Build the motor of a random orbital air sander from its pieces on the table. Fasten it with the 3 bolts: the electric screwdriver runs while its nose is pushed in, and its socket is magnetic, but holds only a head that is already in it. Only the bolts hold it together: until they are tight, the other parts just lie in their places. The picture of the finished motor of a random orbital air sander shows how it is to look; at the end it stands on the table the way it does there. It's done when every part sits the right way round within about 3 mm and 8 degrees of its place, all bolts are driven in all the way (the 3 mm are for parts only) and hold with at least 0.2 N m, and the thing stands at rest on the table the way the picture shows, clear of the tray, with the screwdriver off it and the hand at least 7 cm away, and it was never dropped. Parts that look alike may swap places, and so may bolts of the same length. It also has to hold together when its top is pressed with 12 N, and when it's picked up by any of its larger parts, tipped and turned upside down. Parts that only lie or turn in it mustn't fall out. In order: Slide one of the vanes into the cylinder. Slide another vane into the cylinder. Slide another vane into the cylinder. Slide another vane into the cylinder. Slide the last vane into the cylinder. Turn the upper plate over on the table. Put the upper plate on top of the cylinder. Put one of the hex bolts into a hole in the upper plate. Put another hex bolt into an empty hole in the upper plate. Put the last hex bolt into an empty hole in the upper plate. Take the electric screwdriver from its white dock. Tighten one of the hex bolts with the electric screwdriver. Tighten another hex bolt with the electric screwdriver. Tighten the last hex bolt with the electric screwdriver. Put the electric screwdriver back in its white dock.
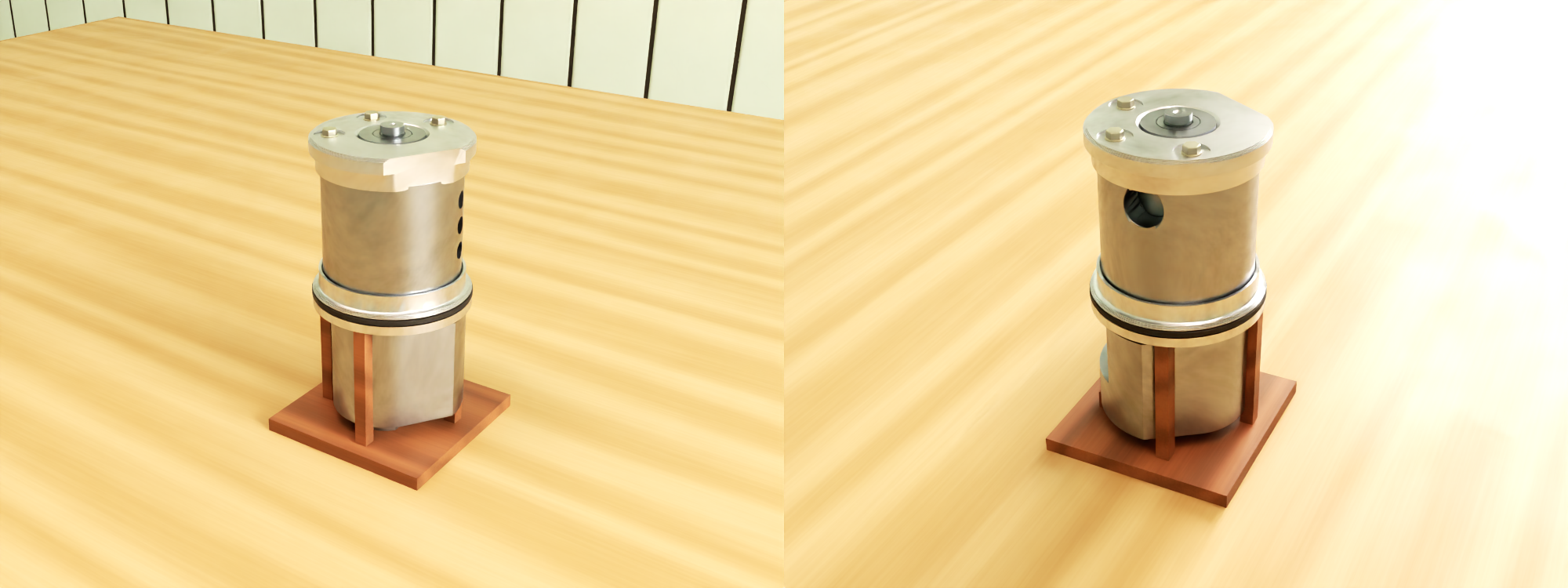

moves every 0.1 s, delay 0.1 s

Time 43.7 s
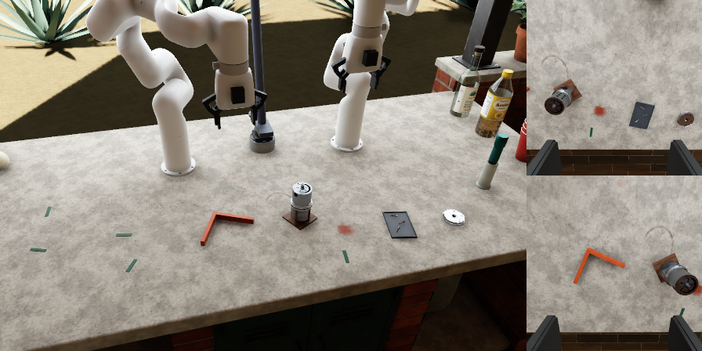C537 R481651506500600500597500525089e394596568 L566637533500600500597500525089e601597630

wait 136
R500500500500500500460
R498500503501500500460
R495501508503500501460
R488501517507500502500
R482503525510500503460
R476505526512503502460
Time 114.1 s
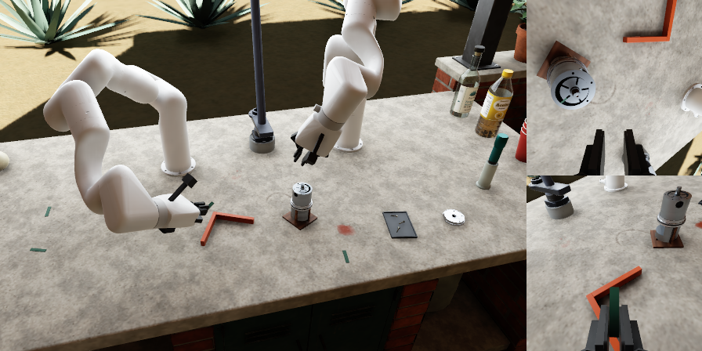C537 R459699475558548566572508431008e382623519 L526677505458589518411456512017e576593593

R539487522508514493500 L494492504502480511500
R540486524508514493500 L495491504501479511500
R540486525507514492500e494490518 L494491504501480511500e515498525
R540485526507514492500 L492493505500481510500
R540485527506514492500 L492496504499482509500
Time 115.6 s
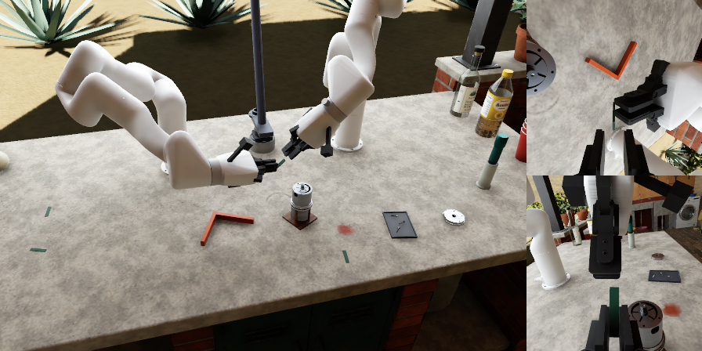C537 R505682502593512536534514407008e374620530 L518674508432572486435432466017e585591610

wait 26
L498502500
L495504499500501501500
L493506499
L492506499
L493506500
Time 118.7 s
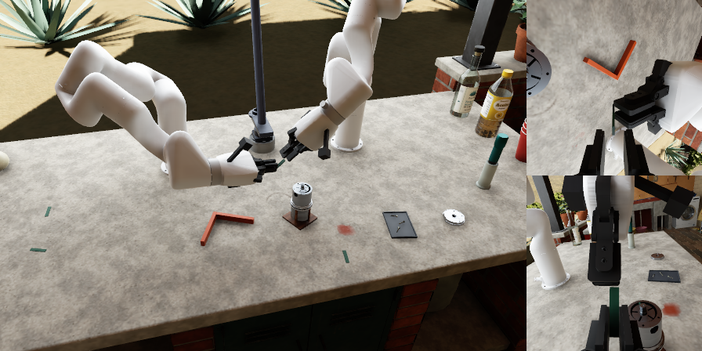C537 R505682502593512536534514407008e374621530 L517676507431571487436431466017e584591609

L495505500
L498503499
hold
L499500499
L500500499500500500483
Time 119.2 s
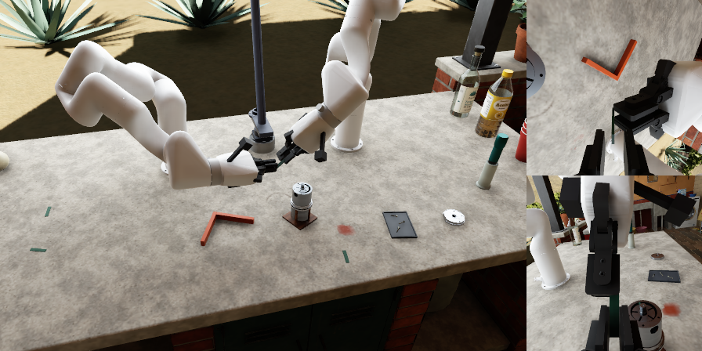C537 R505682502593512536534514407008e374621530 L514678507431571487436431466017e582591607

hold
hold
hold
hold
hold
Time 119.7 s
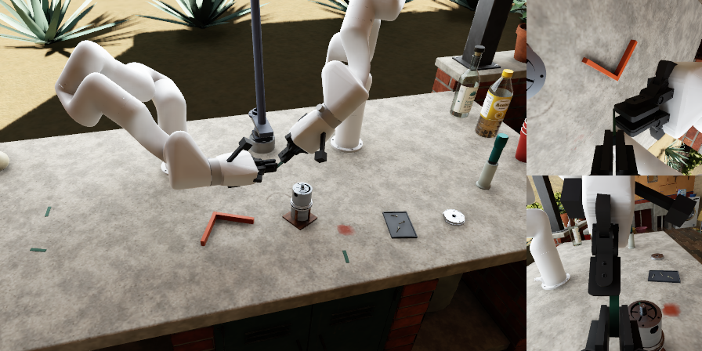C537 R505682502593512536534514407008e374621530 L515678507431571487435431466002e582591607

hold
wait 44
R500500501500500500515
R500500501500500500508
hold
hold
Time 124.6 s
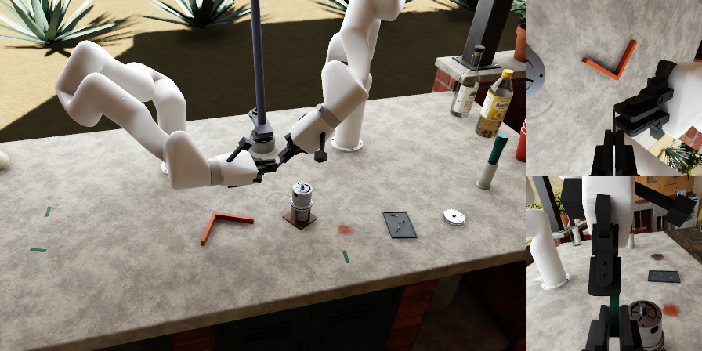C537 R505682502593512536534514407011e374621530 L514678507431571487435431466001e582591607

R499500499
R495499498 L501500501
R488499496 L503499501501500499500
R479498496e496492517 L505497501501500498500
R469497496 L506496500501500496500
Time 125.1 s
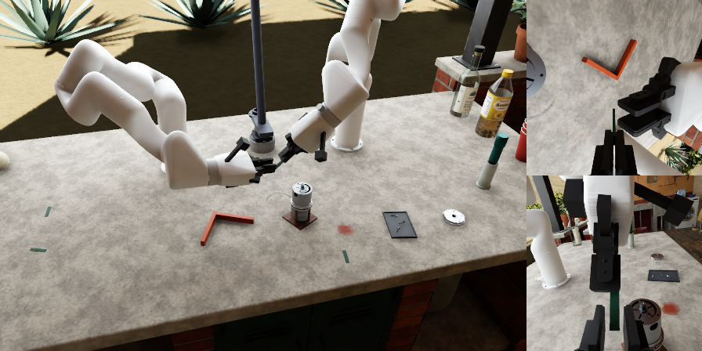C537 R502682501593512536534514407016e373619534 L515677507432572487435432466001e583591607

R460495496499500500500 L506497501501501491500
R453495497499500501500 L506498501502502487500
R449494500498499501500 L506499502503504482500
R448495502 L508501501503504479500
R446495503498499501500 L506503503502505477500
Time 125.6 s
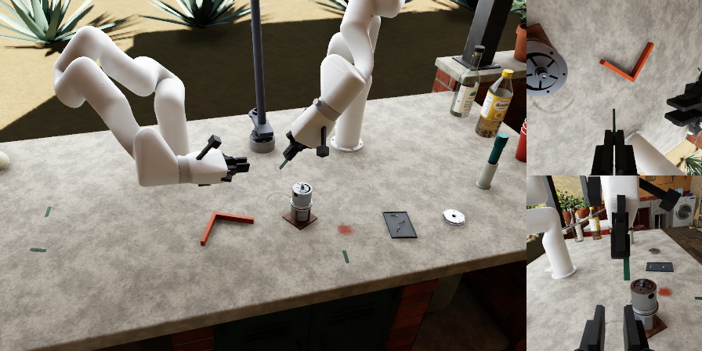C537 R482680500593514535533513406016e369615549 L518676508445583491424445466001e582591608

R447495505e501494533 L507504502501505477500
R446494505499498501500 L506505503500506476500
R446493506498499501500 L507505502499506476500
R446494506498500501500 L506506504498507477500
R446497507498502502500 L505505504497507477500
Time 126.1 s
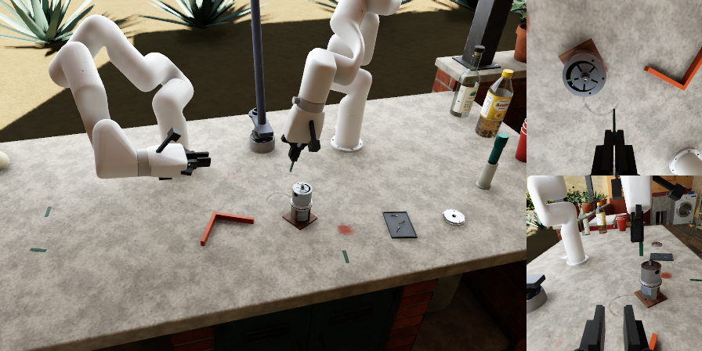C537 R454677502592517534533510406016e368612568 L522678509482598496405482474001e578591604

R447502507498506504500 L504507505497508477500
R447506506498511506500e515495536 L504509505497508479500
R448510507498516507500 L504510504497506484500
R448514508497519508500 L502510503498505488500
R450516510498521509500 L502508502499503493500
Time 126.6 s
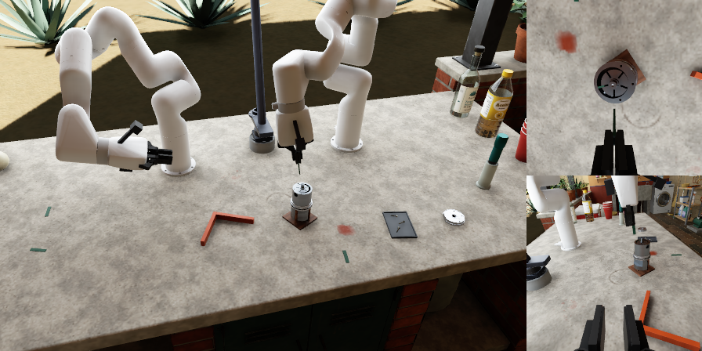C537 R424679505595527514512508401016e377611591 L525682511519598490403518486001e573592599

R453515510499521510500 L501506501
R454515509500521510500 L501503500500500499500
R452516507501521510500 L500502501
R451515506502521510500
R448515506502522510500e525494509
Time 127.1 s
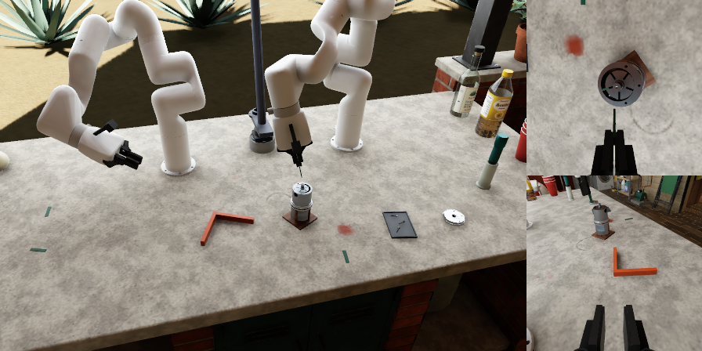C537 R401687509589541481477506403016e389609604 L525685511524596489403523488001e573592598

R448517506503523510500
R449517506504522509500
R450516507504522509500
R449515507505522509500
R450514506506522508500
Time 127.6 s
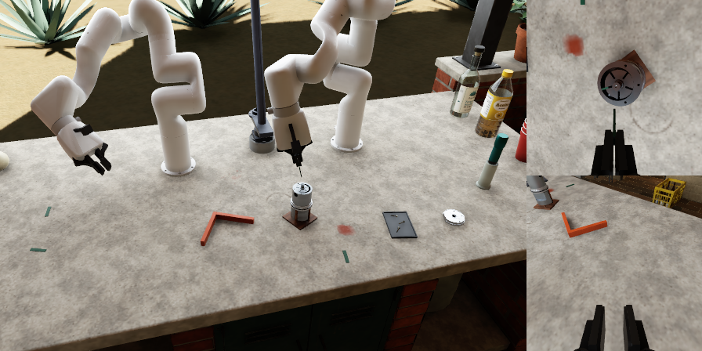C537 R375695513567557453440504420016e399607607 L525684511524596489403523488001e573592598

R449514504506523508500
R449517503507523508500
R448519503508523507500
R448519502508523506500
R448519503508522506500
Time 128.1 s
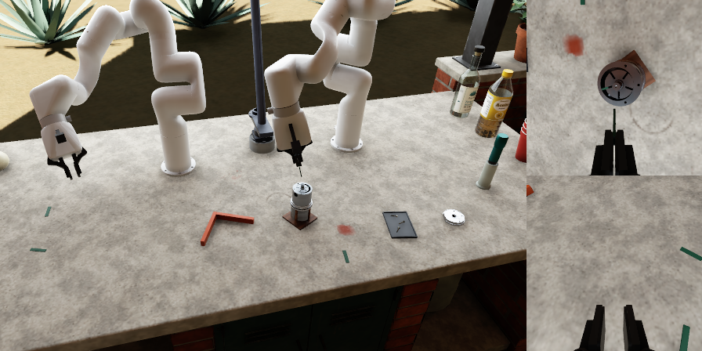C537 R345704515534571439412503453016e399603601 L525684511524596489403523488001e573592598

R453520503508520505500
R461521504507516504500
R474522503505512503500
R485519501503508502500e486503493
R495514500
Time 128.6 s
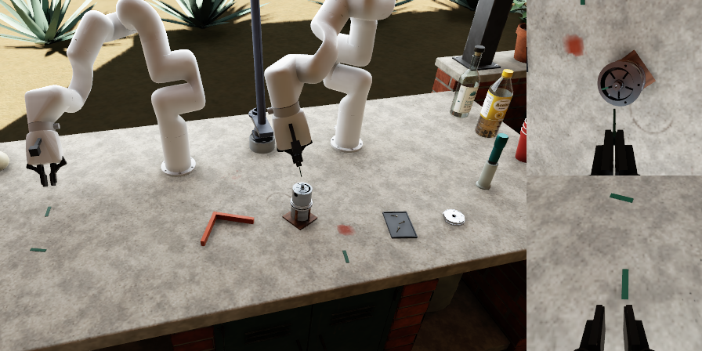C537 R326714517513579440402501479016e391604597 L525684511524596489403523488001e573592598

R499508500
R501504501
hold
hold
hold
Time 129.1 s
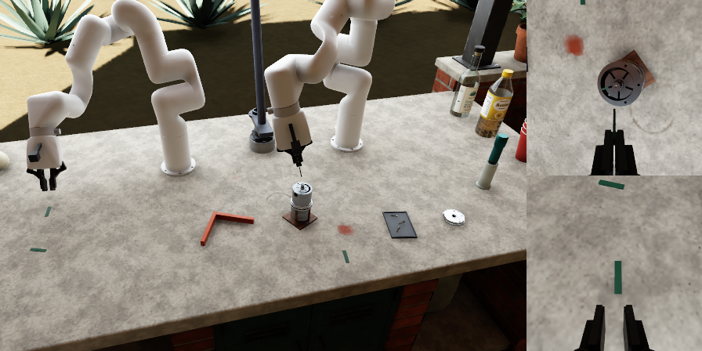C537 R325718518511580441402500482016e389605596 L525684511524596489403523488001e573592598

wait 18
L500501499
L501502497
L501504496
L501504495
L501504495
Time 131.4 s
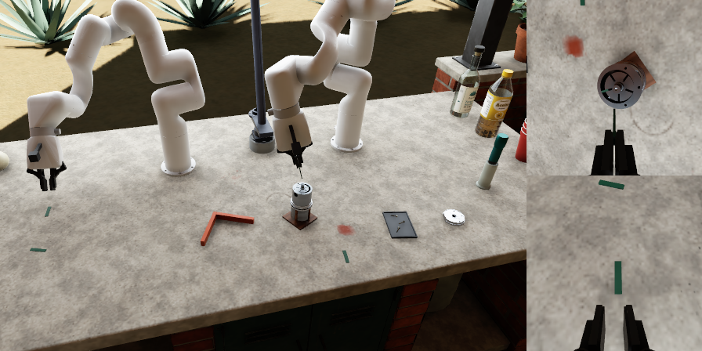C537 R325718518511580441402500482016e389605596 L525685511524596489403523488001e572592597

L501503495
L501504495
L500504496
L501505496
L500505497
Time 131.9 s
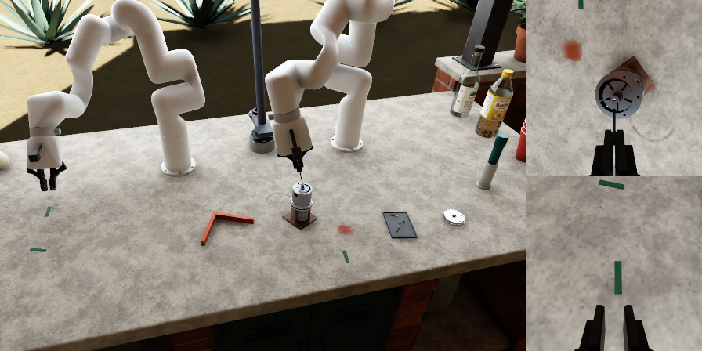C537 R325718518511580441402500482016e389605596 L526687508524596489403523488001e571593595

L500505498
L500504500
L500503501
L500503501
hold
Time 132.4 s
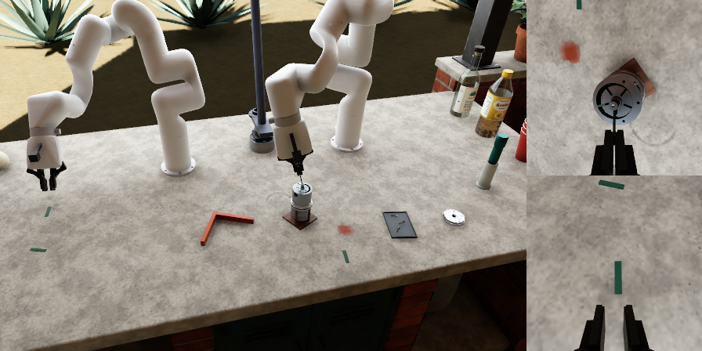C537 R325718518511580441402500482016e389605596 L526690507524596489403523488001e571593594

hold
L500501501
L499502501
L498502501501500500500
L498501502
L499501502501500501500
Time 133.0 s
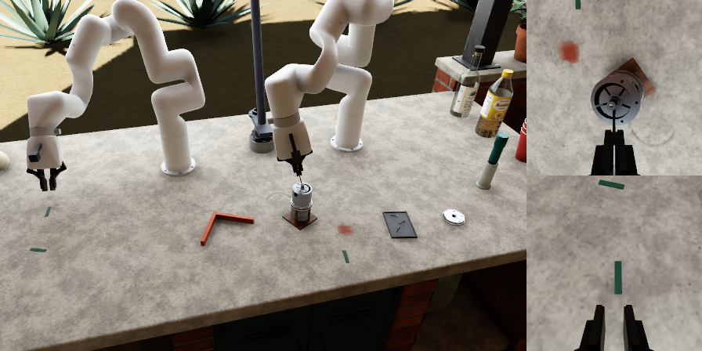C537 R325718518511580441402500482016e389605596 L525690507524596489403523488001e570593594

L499501502500500503500
L501500501499500504500
L502499501500500506500
L503499500501500507500
L503499500502500507500
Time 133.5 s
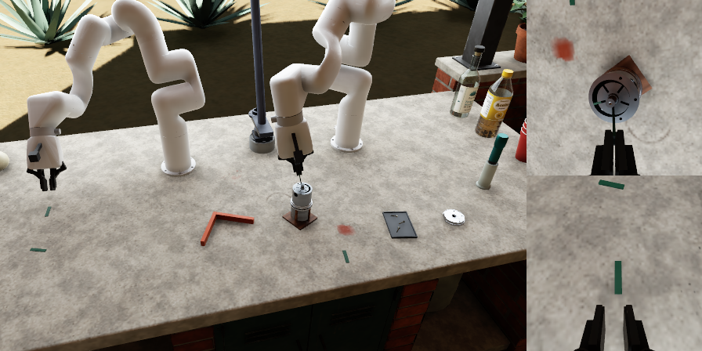C537 R325718518511580441402500482016e389605596 L526690508518598489402516488001e572592596

L503500499503500506500
L503501498505499506500
L504501498505499507500
L503501498505499507500
L503502498504500506500
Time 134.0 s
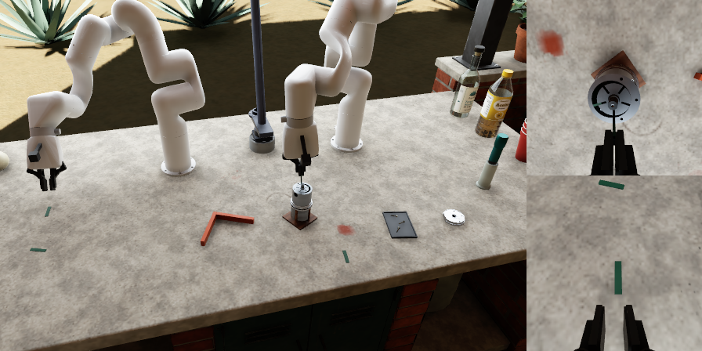C537 R325718518511580441402500482016e389605596 L527690507506600496401505488001e573592596

L502502498504500504500
L502503498503500503500
L501503498
hold
L500500500
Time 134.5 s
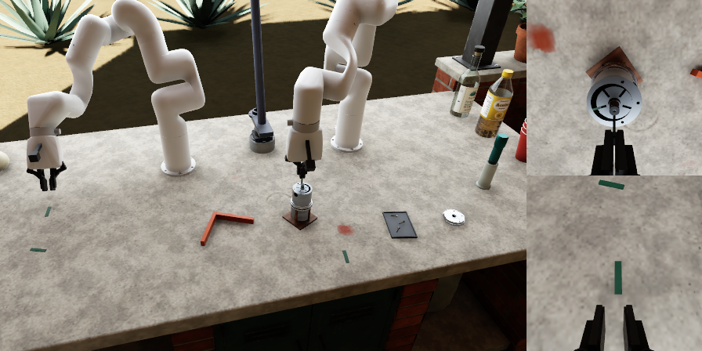C537 R325718518511580441402500482016e389605596 L528692507500600501401500488001e573592595

L500500500
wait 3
L500501500
L501504500499500502500
L501508501
L501512501
L500513501
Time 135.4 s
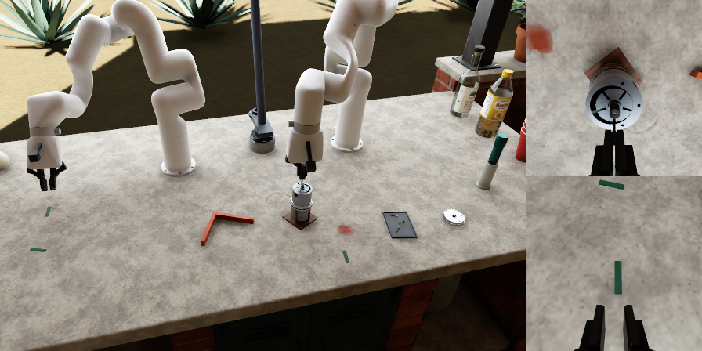C537 R325718518511580441402500482016e389605596 L528693507498600500401498488001e574592595

L500512501501500498500
L500508500
L500505500
L500502500500500500514
L500501500500500500511
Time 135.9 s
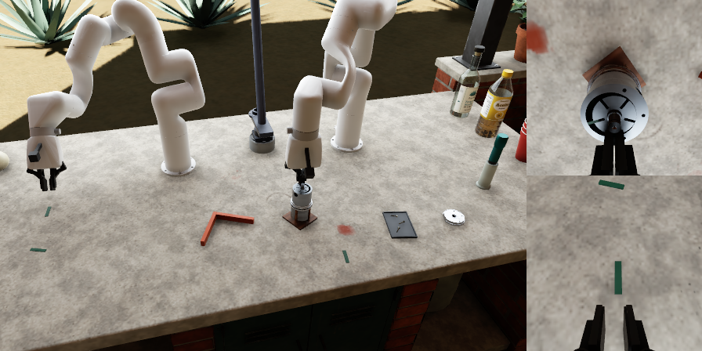C537 R325718518511580441402500482016e389605596 L528698507500600501401500488001e572593592

hold
hold
hold
hold
L500498501
